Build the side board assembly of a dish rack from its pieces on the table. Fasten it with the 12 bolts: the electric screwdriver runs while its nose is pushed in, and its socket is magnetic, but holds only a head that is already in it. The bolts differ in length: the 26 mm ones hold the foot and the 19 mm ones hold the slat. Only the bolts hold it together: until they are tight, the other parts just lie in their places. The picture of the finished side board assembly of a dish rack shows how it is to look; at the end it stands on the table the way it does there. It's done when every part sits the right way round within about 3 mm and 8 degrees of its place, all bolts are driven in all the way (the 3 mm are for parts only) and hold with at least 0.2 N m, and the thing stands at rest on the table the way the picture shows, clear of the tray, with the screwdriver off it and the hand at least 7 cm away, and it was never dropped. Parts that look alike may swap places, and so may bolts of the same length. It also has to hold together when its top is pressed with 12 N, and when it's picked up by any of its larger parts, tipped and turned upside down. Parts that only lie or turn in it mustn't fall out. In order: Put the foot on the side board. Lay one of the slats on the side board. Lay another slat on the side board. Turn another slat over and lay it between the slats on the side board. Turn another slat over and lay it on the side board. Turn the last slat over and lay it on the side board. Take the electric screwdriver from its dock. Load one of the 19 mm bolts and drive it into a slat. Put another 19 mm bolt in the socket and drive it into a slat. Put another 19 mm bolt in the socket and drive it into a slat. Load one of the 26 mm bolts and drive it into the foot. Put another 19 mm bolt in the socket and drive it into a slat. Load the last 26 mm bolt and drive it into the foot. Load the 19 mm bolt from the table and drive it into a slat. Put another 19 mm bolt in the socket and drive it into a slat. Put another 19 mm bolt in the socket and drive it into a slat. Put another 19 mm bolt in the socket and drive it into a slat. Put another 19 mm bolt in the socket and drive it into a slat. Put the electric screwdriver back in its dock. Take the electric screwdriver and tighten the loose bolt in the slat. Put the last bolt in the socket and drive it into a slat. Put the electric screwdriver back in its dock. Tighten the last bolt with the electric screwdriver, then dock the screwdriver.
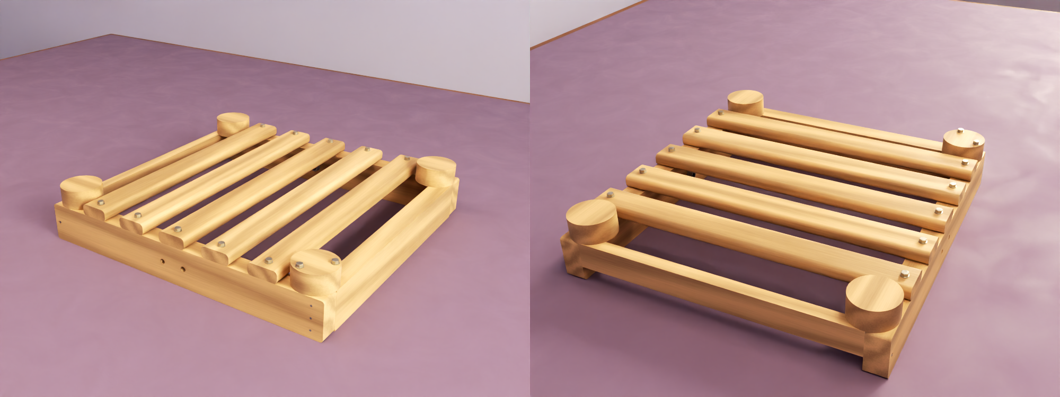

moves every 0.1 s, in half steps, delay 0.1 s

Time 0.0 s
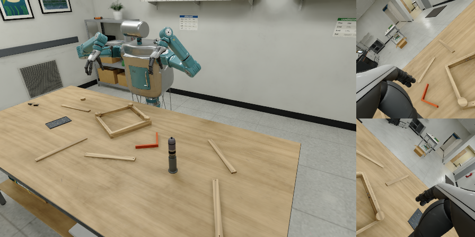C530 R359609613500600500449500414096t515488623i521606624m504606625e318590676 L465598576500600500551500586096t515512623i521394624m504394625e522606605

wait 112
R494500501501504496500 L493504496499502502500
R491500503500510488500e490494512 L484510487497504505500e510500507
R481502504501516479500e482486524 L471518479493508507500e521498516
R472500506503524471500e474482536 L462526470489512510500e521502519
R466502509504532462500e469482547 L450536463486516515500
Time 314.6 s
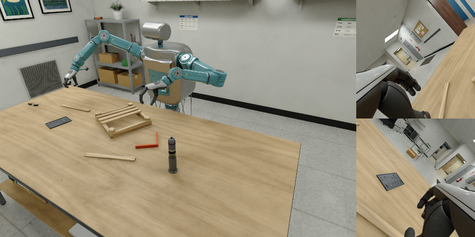C530 R288652653489599489453485413029t516516607i516577608m507543574e354569707 L455627520464591478578542546044t515483624i524424626m507424625e558610564

R480512578484514513500
R487522575484516513500e510544595
R492532564485518512500
R491530547488520511500
R489526531492522509500
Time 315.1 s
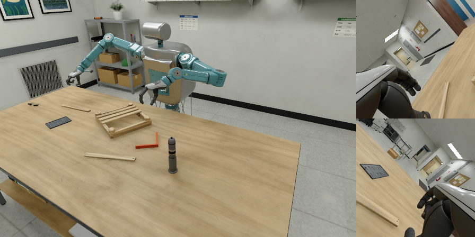C530 R283657671475594477443467424029t516516607i516577608m507543574e356579732 L455627520464591478578542546044t515483624i524424626m507424625e559610564

R487518520496524507500
R486508510501526503500e511558534
R490502501506524499500e507556522
R498502492508518491500e502554511
R507500483510512488500
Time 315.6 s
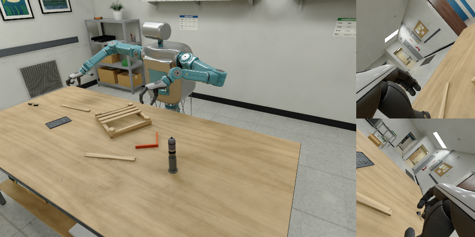C530 R280660674468593483429465438029t516516607i516577608m507543574e360595744 L455626520464591478578542546044t515483624i524424626m507424625e559609565

R519498472510506485500e497546493
R530494462509498482500e493540486
R538492453510492480500e490534479 Le500500500
R544486447510486480500
R551476440509480482500
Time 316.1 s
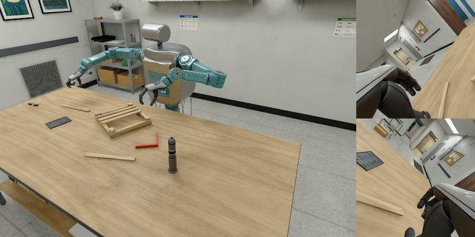C530 R287658666483598492425481437029t516516607i516577608m507543574e358607743 L455626520464591478578542546044t515483624i524423626m507424625e558611564

R553486444509476482500e486526467
R545476450508478488500
R543472459507478490500
R541474467505480492500
R530478472504482493500e490502482
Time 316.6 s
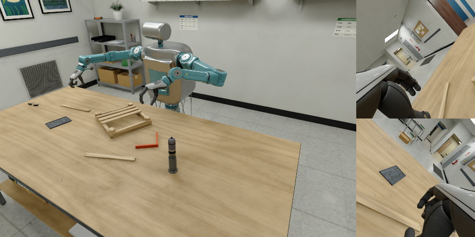C530 R301653653497600498438496422029t516516607i516577608m507543574e355613735 L455627520464591478578542546044t515483624i524423626m507424625e559609565

R523482479503486495500
R518486488502490497500
R509492494501494498500
hold
hold
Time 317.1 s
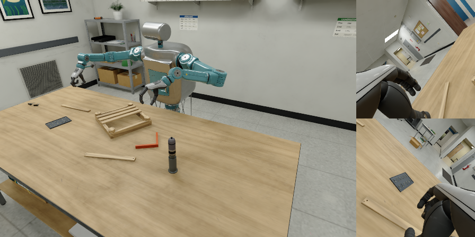C530 R305649649500600500446500416029t516516607i516577608m507543574e353614731 L455627520464591477578542546044t515483624i524423626m507424625e559609564

R500500500
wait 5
R500506500
R500516500
R500530500
R500550500
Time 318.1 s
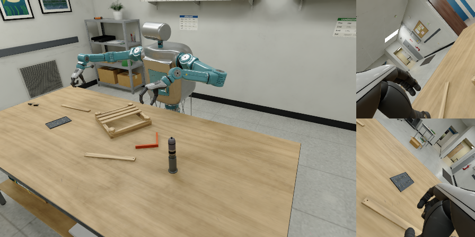C530 R305651649500600500446500416029t516516607i516577608m507543574e354614731 L455627520464591478578542546044t515483624i524423626m507424625e559610564

R500566500
R502578501
R502582501
R500576500
R501560498
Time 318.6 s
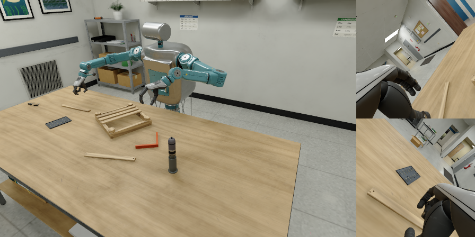C530 R306668649500600500446500416029t516516607i516577608m507543574e355618732 L455627520464591478578542546044t515483624i524423626m507424625e559610564

R500542500
R500524500
R500510500
hold
hold
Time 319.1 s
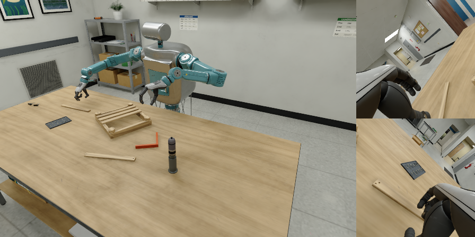C530 R306678649500600500446500416029t516516607i516577608m507543574e355622731 L455627520464591478578542546044t515483624i524423626m507424625e559610564

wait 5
B500493506
B500479518
B500464530
B501454538
B501453539
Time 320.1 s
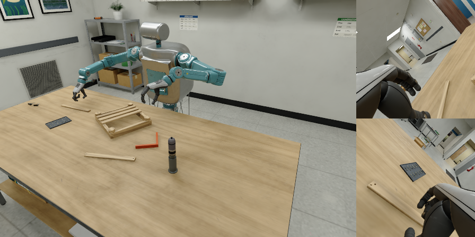C530 R301678645500600500451500413029t516516607i516577608m507543574e346622730 L457627524465591476575543550044t515483624i524423626m507424625e558609574

B500461532
B500476520
B500492508
hold
hold
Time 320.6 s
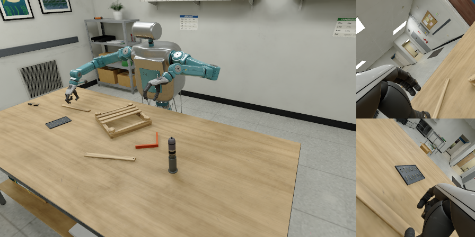C530 R291678638500600500460500409029t516516607i516577608m507543574e328622726 L459626533468591472570542557044t515483624i524423626m507424625e554609592

hold
hold
hold
hold
hold
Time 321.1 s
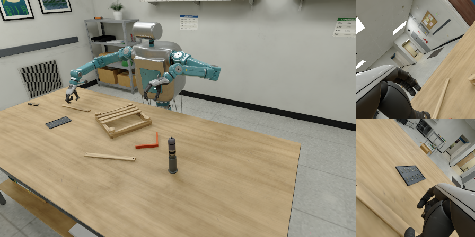C530 R292678638500600500459500409029t516516607i516577608m507543574e329622726 L459627532468591472570542557044t515483624i524423626m507424625e555610592

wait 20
R500502500
R504506498
R510514495
R519524493
R523532491
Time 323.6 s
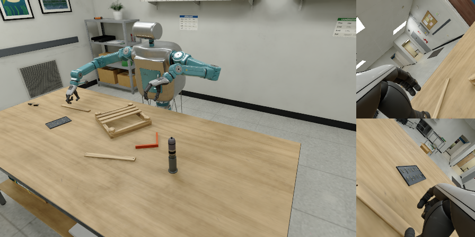C530 R293680637500600500459500409029t516516607i516577608m507543574e329622726 L459627532468591472570542557044t515483624i524423626m507424625e555610592

R523536491
R517534492
R509528497
R503518499
R500508500
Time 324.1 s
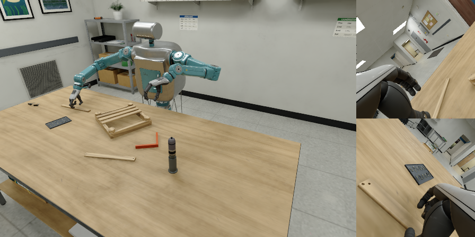C530 R298688636500600500459500409029t516516607i516577608m507543574e330626725 L459627532468591472570542557044t515483624i524423626m507424625e555610592

hold
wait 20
Rt500502499i500499499
R500504500t500504499i500497499m500500499
R499506502t500506499i500495499m500500497
R500510500t500507499i500493499
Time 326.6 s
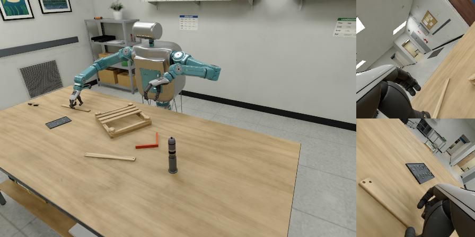C530 R298689636500600500459500409027t516518606i516576607m507543574e330627725 L459627532468591472570542557044t515483624i524423626m507424625e555610592

R500510500t501507498i501493498m500500497
R502512501t501506499i501494499m500500497
R502512501t500496501i499504501m500500503
R500512500
R501512498
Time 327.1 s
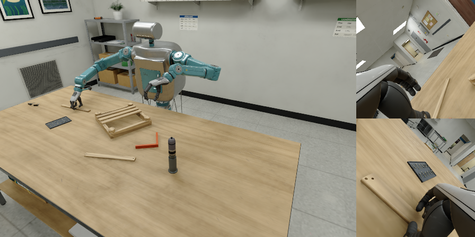C530 R298692636500600500459500409015t517526605i517568606m507543570e330628724 L459627533468591472570542557044t515483624i524423626m507424625e555610592

R500512500
R500510500
R499512502i500500501
R500500500
hold
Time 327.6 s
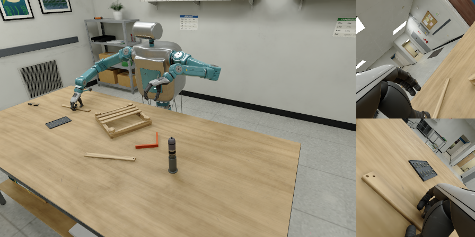C530 R298694635500600499459499409023t517520606i517573607m507543574e331629724 L459627533468591472570543557044t515483624i524423626m507424625e555609592

hold
Ri500501501
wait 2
R499502502t500501500i500499500
Rt500504499i500496499m500500499
Rt501507499i501494498m500500497
R500502500t501508498i501493498
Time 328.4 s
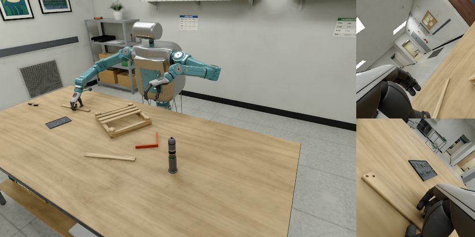C530 R298694636500600500459500409019t517523606i517571607m507544573e331629724 L459627532468591472570542557044t515483624i524423626m507424625e555610592

Rt501507499i501494499m500500497
Rm500500497
Rt500505499i500495499m500500497
Rt501506498i501494498m500500497
Rt501507498i501493498m500500497
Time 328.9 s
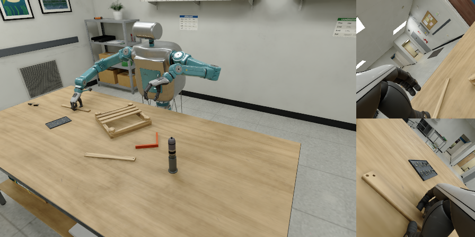C530 R298694636500600500459500409013t517527606i517567606m507544568e331629724 L459627533468591472570542557044t515483624i524423626m507424625e555610592

Rm500500497
Rm500500497
hold
Rm500501498
hold
Rm500501499
hold
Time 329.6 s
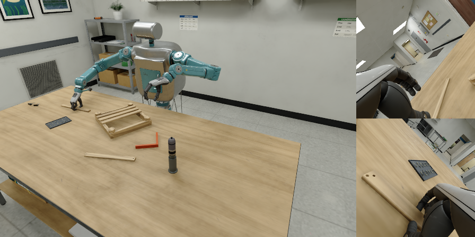C530 R298694636500600500459500409013t517528606i517567607m507545563e331629724 L459627533468591472570542557044t515483624i524423626m507424625e555610592

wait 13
Ri501493497
hold
hold
hold
hold
hold
hold
hold
R500498500 L498500503502498501500i500501500
R500496500t500507498 L493498507506496506500
R498486499 L486498515514494512500t500499500m500501500
R498472499 L476496522523490520500i500501500
R500456500 L468496531531484525500t501498500i500501500
R501442498 L463496538538480530500t501494499i500504499m500503499
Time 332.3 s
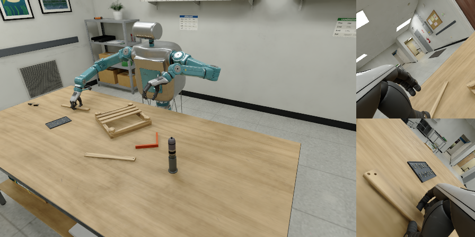C530 R298691635500600500459500409013t517528606i517567607m507545563e330628724 L456626536461590480564542565043t515482624i524424626m507424625e554610591

R510434495498502496500 L461498541544480531500t501492499i500505499m500504499
R520432492497506491500 L459502545547480531500t500501500i500499500m500501500
R533436486494508484500 L456502545547480531500i500498501m500499501
R547442476488514478500 L456504545548482529500
R560448467487518472500 L458506546552484527500
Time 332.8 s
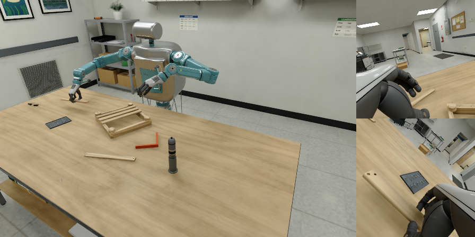C530 R302674633506600497456500410013t517528606i517567607m507545563e329622727 L444625548439579504539526588038t515479624i524426625m507427625e551614589

R569452464486518467500 L458508546553484525500
R572454463485520464500 L455512547551486524500
R573456464488520463500 L455514547552488522500
R573458464488520463500 L455516547555490522500e472528491
R575460466489518462500 L456518545556492520500
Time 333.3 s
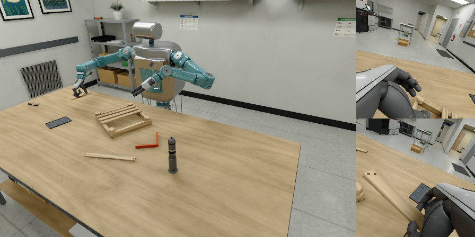C530 R321661624532593481441504419013t517528606i517567607m507545563e329622725 L432627561421555527525488596040t515481624i524426626m507426625e544622586

R576462464490518460500 L455520547556494520500
R576462461492518461500 L455522547556496517500
R577464459492516461500e502520468 L454522544554498516500
R580466459493514460500 L454522541550500516500
R581468460496514459500 L455520540542502513500
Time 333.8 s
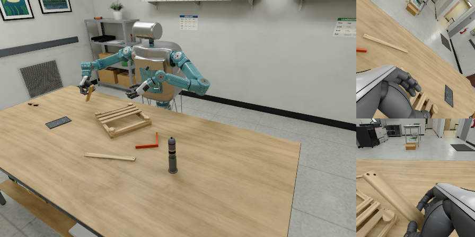C530 R342650613558574466433520429013t517528606i517567607m507545563e329627718 L420631574413522543526446580040t515481624i524426626m507426625e536632586

R580466462496514459500 L457516536531502508500
R580468462496512459500 L459512533518502505500
R582472458496510459500 L461506527508500503500
R584474455497510457500 L467502517
R585472458497510457500 L479500510
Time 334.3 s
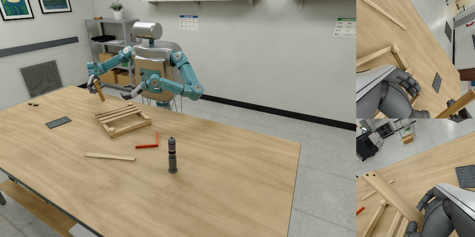C530 R364641602576547456437543435013t517528606i517567607m507545563e332636706 L408634584412504548532430564040t515481624i524426626m507426625e526641586

R584472459499508458500i501492497 L488500507
R585474458499506458500
R582478458499504458500
R572482463500502464500 L500500500
R557486471500502471500e529520464
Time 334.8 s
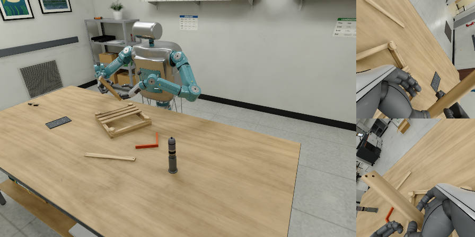C530 R387632590586514450453563438013t517528606i517566607m507545563e340646691 L405634585412504547531430564040t515481624i524426626m507426625e522642586

R539490480499502480500
R522494488500502488500
R510498495
R503500499
hold
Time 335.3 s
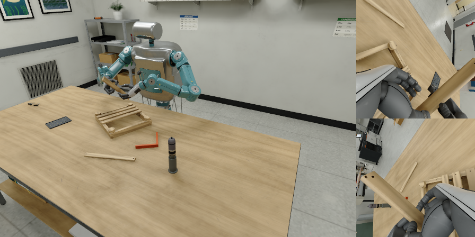C530 R397629585586500449464570439013t517528606i517566607m507545563e345649685 L405634585412504547531430564040t515481624i524426626m507426625e522642586

hold
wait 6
Rt501506498
hold
hold
hold
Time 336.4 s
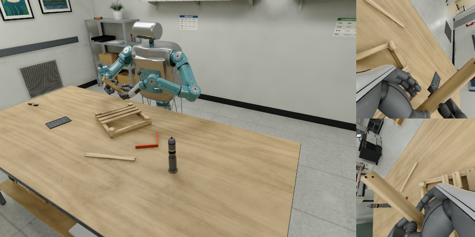C530 R397630585586500449463570439013t517528606i517566607m507545563e345649685 L405634585412504547531430564040t515481624i524426626m507426625e522642586

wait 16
L497500501
L492500505
L487500508501498503500
L482502512499498504500
L478502515499498504500e480512501
L480502513
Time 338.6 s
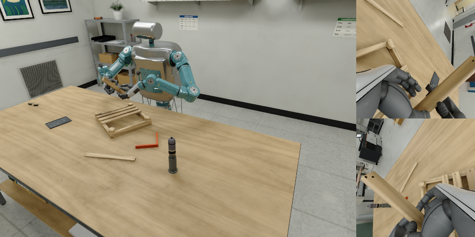C530 R397630585586500449463570439013t517528606i517566607m507545563e345649685 L402634587412503547532430564040t515481624i524426626m507426625e520644586

L482500510
L488500507
L492500505
L496500502
hold
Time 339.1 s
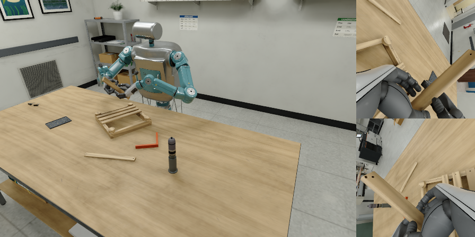C530 R397630585586500449463570439013t517528606i517566607m507545563e345650685 L398634589411502546532431565040t515481624i524426626m507426625e516646586

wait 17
L497500501
Lt500499501i500502500m500502500
Lt500493501i500508500m500507500
L499500502t500488500i500506500m500511500
Lt500493500i500507500m500506500
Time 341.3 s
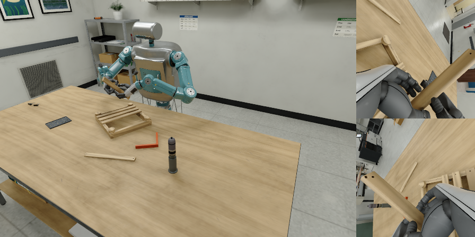C530 R397630585586500449463570439013t517528606i517566607m507545563e345650685 L398634590411502546532431565036t515479625i524429626m507429626e515646586

Lt500498499i500502499m500501499
Lt500495498i500503499m500502498
Rt501506499 Lt501491497i499504498m500504498
Li499503499
hold
